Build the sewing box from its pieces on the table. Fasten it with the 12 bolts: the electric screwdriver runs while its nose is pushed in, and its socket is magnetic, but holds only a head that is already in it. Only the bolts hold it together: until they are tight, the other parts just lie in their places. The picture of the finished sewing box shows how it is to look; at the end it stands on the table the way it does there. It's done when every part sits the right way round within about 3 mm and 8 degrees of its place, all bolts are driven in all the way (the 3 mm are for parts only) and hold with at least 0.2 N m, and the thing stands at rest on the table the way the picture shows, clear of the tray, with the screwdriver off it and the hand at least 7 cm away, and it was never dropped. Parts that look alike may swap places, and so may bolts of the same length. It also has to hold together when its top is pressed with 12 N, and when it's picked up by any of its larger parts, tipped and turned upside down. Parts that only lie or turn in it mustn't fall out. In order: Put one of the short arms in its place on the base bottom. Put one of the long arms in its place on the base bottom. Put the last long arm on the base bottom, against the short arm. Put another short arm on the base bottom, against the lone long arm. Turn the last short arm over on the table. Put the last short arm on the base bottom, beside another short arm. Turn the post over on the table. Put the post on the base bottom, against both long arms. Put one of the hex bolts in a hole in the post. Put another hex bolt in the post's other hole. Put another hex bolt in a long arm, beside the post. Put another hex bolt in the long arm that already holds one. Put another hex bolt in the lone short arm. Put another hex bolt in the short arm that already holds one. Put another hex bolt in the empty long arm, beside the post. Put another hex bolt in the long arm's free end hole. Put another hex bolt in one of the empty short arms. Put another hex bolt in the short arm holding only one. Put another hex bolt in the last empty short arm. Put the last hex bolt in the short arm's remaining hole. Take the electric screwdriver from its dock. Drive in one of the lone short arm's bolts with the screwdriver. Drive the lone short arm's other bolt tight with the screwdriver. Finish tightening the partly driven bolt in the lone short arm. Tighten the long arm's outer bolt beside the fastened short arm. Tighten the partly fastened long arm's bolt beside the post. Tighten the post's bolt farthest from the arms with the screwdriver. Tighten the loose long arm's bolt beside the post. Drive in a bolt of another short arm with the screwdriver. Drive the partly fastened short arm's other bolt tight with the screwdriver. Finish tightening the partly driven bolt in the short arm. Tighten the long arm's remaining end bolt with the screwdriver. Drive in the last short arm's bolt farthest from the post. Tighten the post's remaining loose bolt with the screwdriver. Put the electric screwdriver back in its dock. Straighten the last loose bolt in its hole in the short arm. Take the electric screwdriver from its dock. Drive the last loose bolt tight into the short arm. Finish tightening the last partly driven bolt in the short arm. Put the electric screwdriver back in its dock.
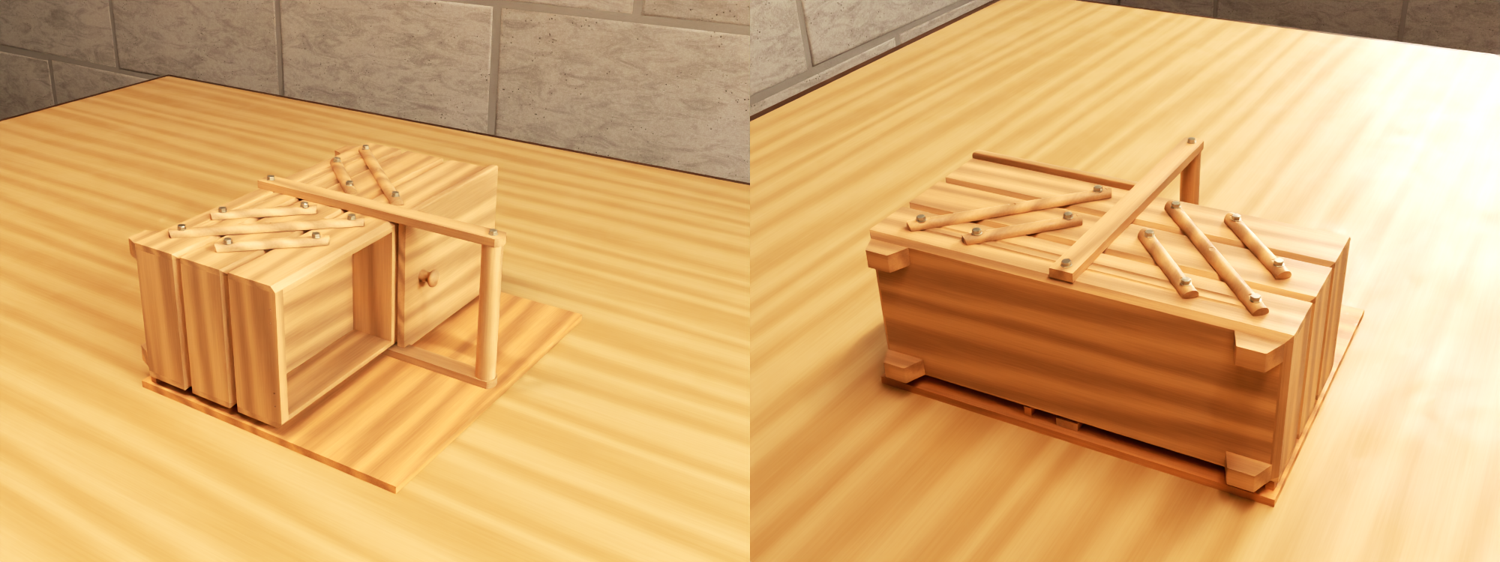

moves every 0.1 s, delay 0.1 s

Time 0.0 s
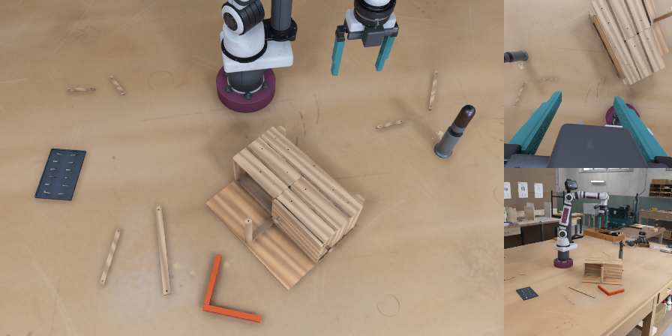C560 R555684413500600501401500488080

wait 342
R500500500500500500460
R503506502500503500500
R508514504500507500500
R513522507500512500500
R516529509500516500500
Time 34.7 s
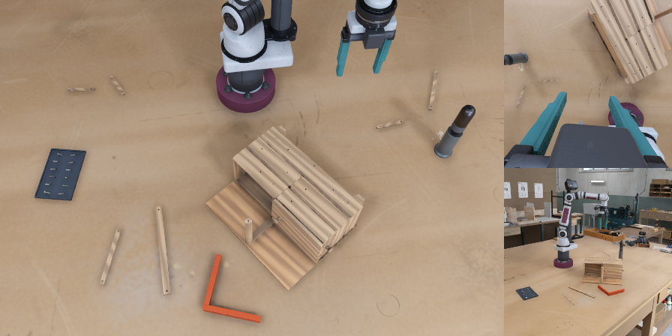C560 R556687413500600501400500493057

R518533510500517499500
R519535511500518499500
R519535510500518499500
R520534510500518499500
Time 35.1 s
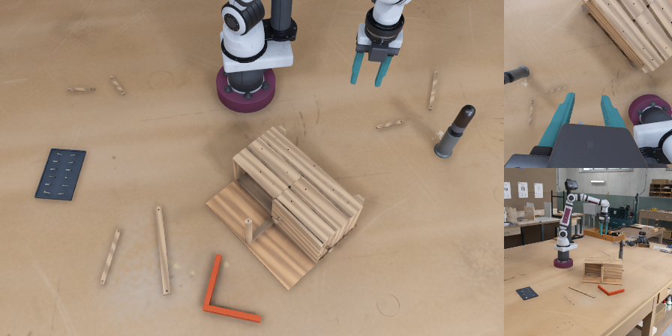C560 R564701418499600501402499518040

R520534511500519499500
R519534511500519499500
R520534511500518499500
R520534512500518498500
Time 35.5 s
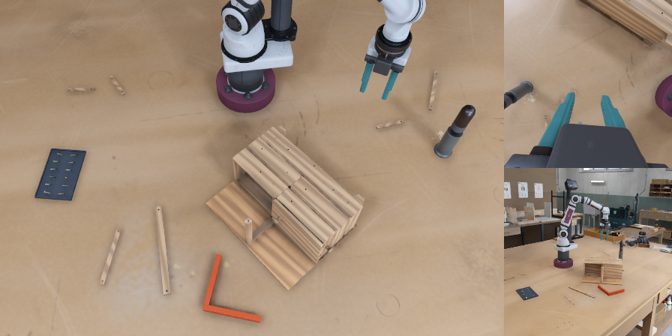C560 R572716422499600501410499544040

R520534511500518498500
R519535510500518499500
R519534510500518499500
R519534510500518499500
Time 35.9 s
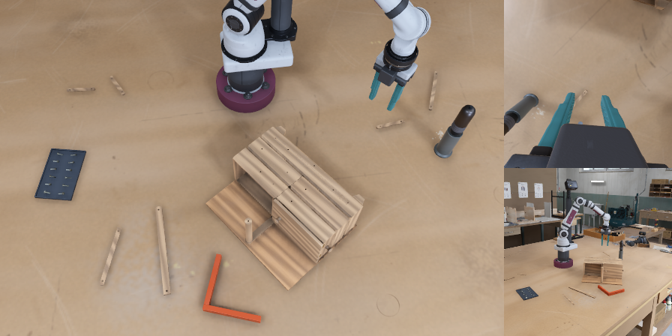C560 R581733427499600501428499569040

R518534510500519499500
R519534510500519498500
R520534510499518498500
R520534510500518499500
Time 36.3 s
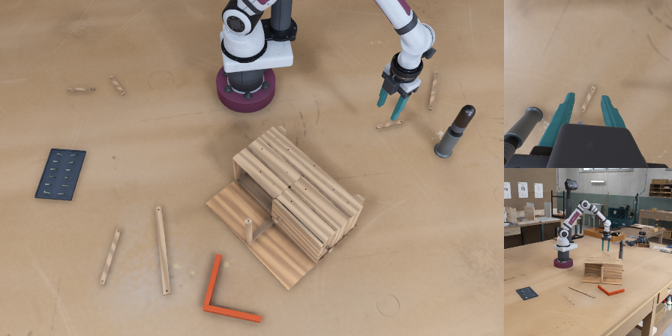C560 R589748432499600501450499587040

R518533509500517499500
R516533508500515499500
R512529506500510498500
R506524503500505498500
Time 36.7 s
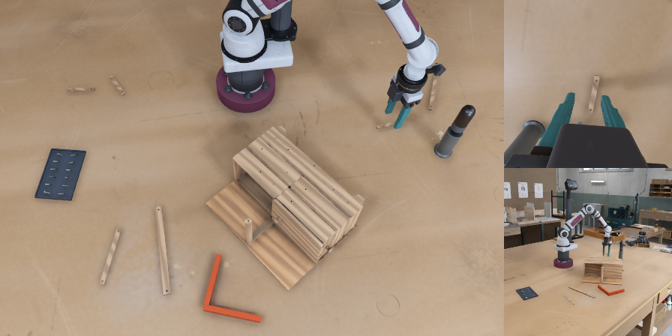C560 R596761435498600500470499595040

R502516501500502499500
hold
hold
hold
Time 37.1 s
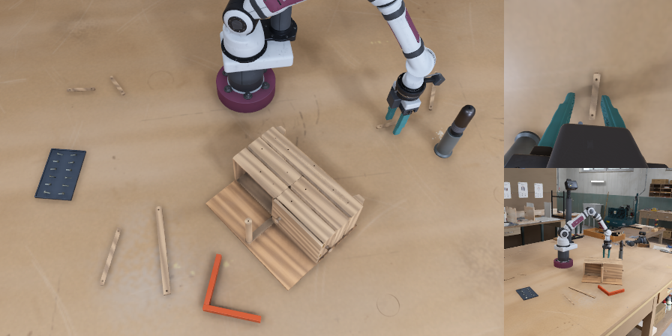C560 R598768436500600500474500597040

hold
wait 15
R501502500
R501506500
R501508500
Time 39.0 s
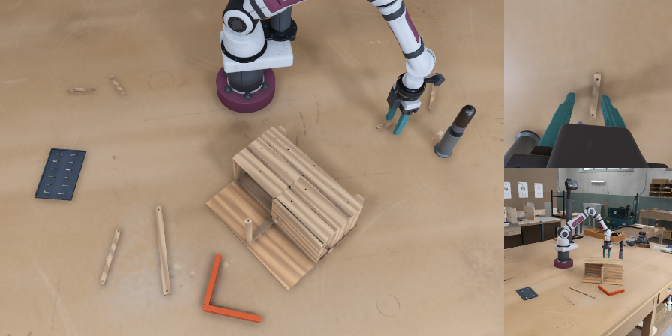C560 R598769436500600500474500597040

R501506500
R501504499
R501502497
R501500495
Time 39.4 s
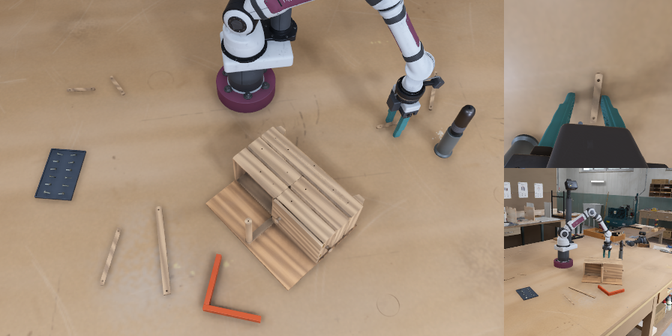C560 R598771436500600500474500597039

R501498494
R501497494
R502497494
R502497494
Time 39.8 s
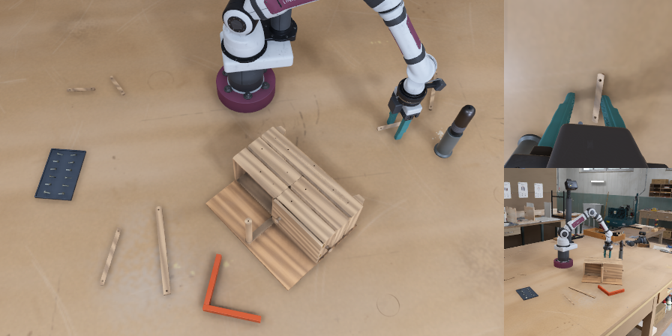C560 R599770433500600501474499597040

R502498494
R501498493
R501498493
R502497494
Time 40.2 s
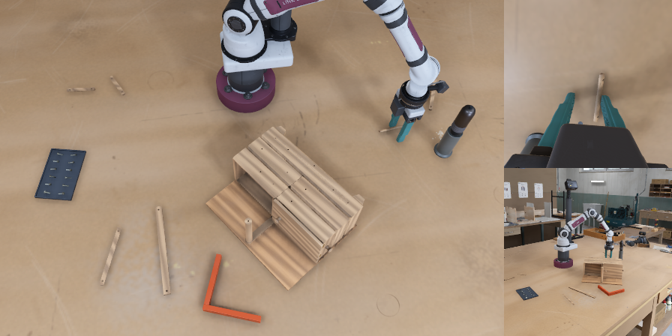C560 R600769430500600501474499597040

R501495496
R495496500500500500486
R485498505
R479500508
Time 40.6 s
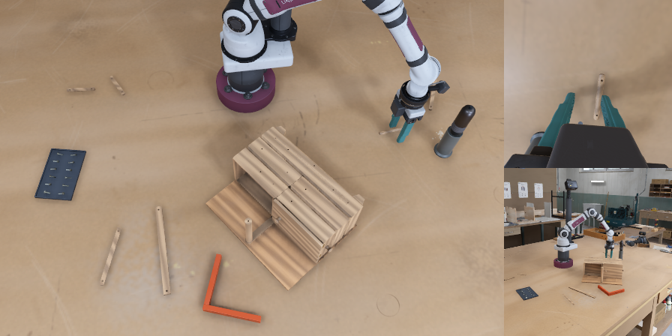C560 R598768430500600501474499597039

R480501507
R486501505
hold
hold
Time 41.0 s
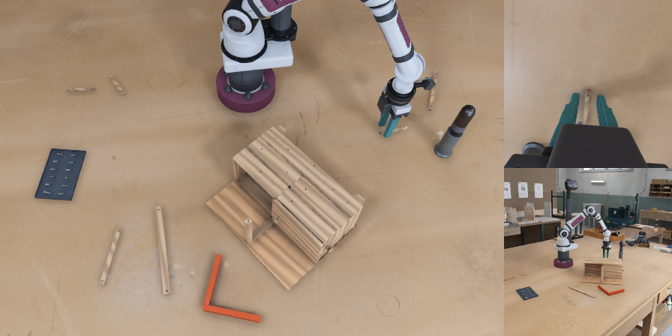C560 R591768432500600500474500597026

hold
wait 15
R500501500500500500495
R500504500
R499508500
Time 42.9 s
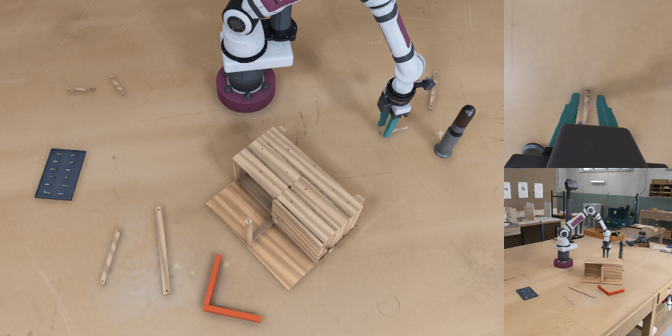C560 R591768432500600501474499597021

R499508500499500500497
R500506500
R501504500
hold
